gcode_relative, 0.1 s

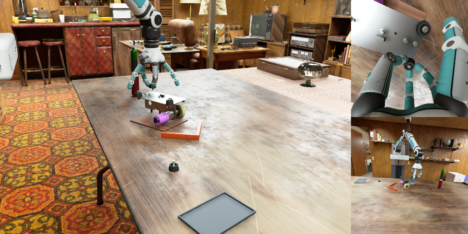R 634 298 131, 0 0 -100, 9 100 0, 23, tips 0 -19 147, 98 -32 140, 12 15 147, -13 17 147, -97 -32 141. Base. Camera 230 -858 437, 38 86 -35, 92 -40 0

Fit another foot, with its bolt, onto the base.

G91 G1 X-0.3 Y0.5 Z-1.4 A0.0 B0.0 C0.0 S8.4
